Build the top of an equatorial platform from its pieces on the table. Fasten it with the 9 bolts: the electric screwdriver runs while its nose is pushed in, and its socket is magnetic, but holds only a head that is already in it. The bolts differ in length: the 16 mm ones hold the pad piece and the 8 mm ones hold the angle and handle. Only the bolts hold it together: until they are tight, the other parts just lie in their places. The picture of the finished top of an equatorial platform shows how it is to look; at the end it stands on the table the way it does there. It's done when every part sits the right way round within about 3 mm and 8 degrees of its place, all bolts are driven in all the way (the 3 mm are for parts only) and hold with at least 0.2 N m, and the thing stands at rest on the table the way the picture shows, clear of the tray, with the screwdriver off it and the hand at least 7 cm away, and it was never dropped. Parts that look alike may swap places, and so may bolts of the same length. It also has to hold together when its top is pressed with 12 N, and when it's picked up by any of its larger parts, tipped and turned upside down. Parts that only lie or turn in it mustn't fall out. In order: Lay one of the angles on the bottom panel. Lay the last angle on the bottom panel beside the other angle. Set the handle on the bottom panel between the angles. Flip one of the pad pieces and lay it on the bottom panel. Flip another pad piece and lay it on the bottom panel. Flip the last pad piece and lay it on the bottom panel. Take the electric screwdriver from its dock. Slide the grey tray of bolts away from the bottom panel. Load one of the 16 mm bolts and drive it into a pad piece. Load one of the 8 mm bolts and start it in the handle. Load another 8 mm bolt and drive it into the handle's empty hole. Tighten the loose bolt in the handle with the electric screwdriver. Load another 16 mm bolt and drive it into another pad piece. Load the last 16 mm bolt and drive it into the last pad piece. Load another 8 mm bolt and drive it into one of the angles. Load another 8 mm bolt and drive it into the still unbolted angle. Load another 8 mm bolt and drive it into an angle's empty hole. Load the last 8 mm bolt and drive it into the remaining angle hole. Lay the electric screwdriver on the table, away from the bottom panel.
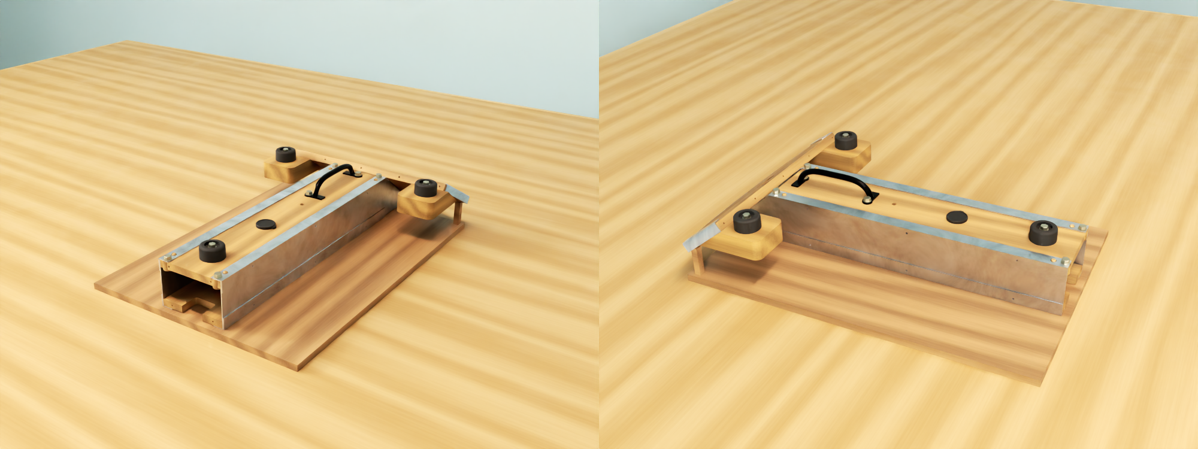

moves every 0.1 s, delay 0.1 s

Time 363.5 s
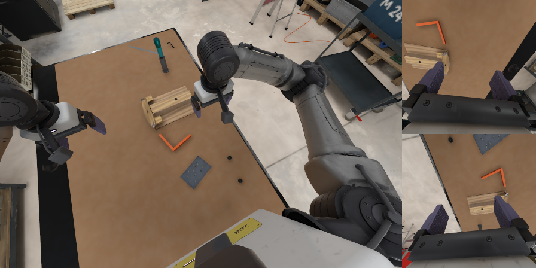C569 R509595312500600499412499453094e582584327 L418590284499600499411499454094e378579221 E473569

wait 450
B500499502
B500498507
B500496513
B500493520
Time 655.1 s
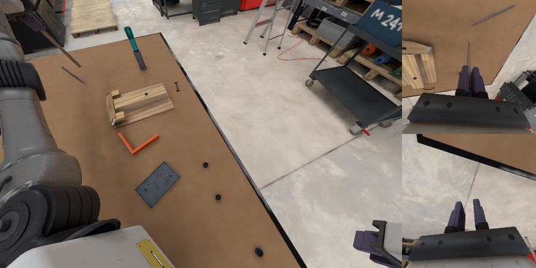C560 R588591235499600500423500563020e615546157 L348559400487595529459468585007e379557323 E540560

R500466500e503464501 L500465500e498466501
R500466500e505464502 L499466500e497467501
R500468500e506466502 L499468501e496470502
R500470500e508468502 L500471501e496473502
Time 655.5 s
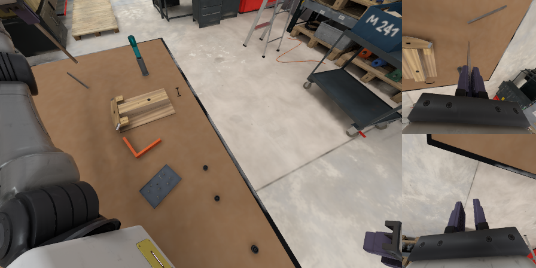C560 R588586235499600500422500563020e614541157 L347553399487595530459468585007e380551322 E540560

R500474500e509471502 L500474501e495477503
R500480500e509475502 L500478501e494482503
R500485499e510481502 L500484501e494487503
R500490499e509487502 L499490501e494493503
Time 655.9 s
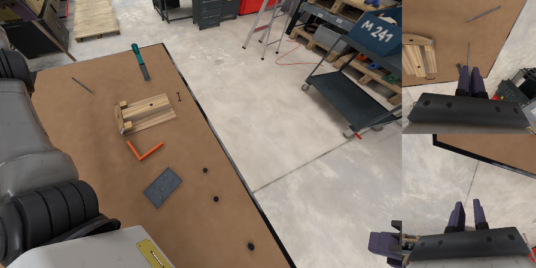C559 R587582236499600500423500563020e612537158 L346549401487594530459467585007e379547323 E540560

Re508493502 L499495500e495498503
hold
hold
hold
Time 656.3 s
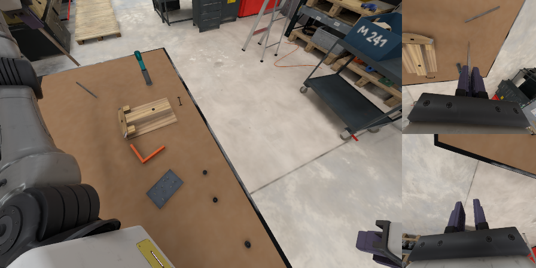C561 R587587236499600500422500563020e615541158 L346554400487595529459468585007e378552322 E540560

R500498500
L501499501
hold
hold
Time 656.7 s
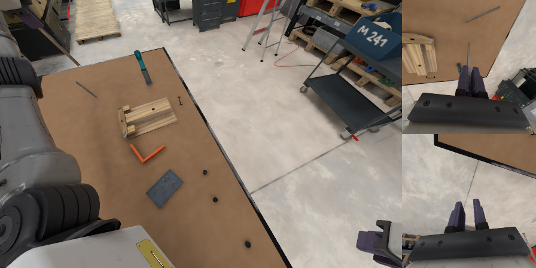C561 R587586236499600500422500563020e615541158 L347553400487595529459468585007e378552323 E540560

B499501507
B495502521
B491504539
B489506553
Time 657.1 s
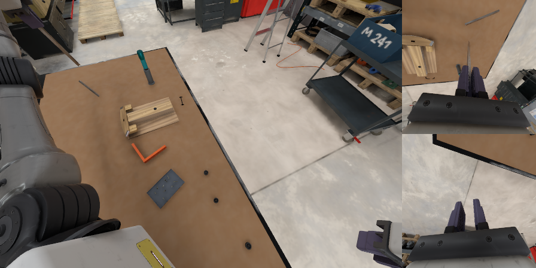C560 R588593231499600500421500562020e616548153 L345560392487595529458468585007e378558314 E540560

B487507560
B488507559
B490507551
B493506538
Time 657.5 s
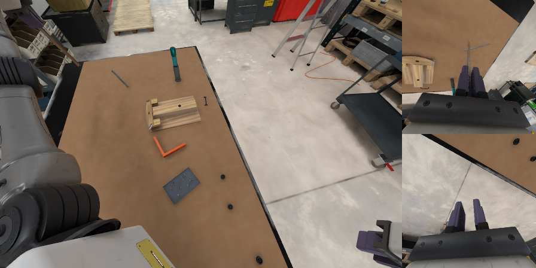C560 R587591238499600500421500561020e616546161 L342558397487595529457468584007e376557320 E540560

B496503520
hold
hold
hold
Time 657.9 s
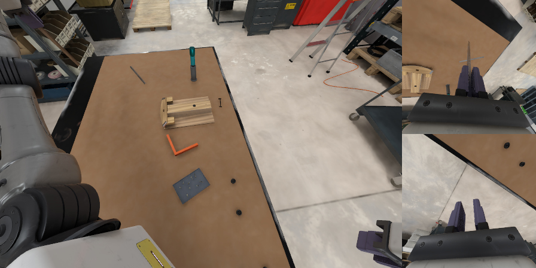C560 R586589235499600500422500563020e614544157 L345556399487595529459468585007e378554321 E540560

hold
hold
hold
hold
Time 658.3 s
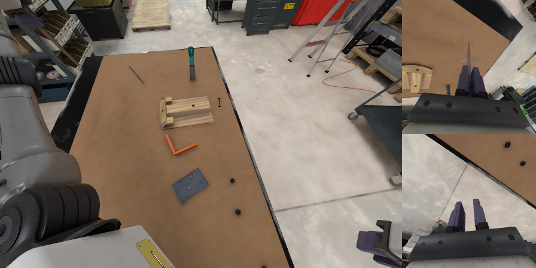C560 R586589235499600500422500563020e614544157 L345556398487595529458468585007e377554321 E540560

hold
hold
hold
hold
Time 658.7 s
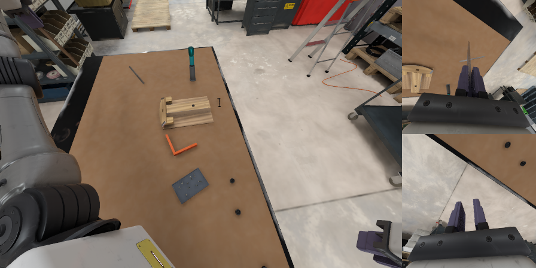C560 R586589235499600500422500563020e614544157 L345556398487595529458468585007e377554321 E540560

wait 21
L501502502
L503505504501501500500
L506510508503501501500
L508516512504502501500
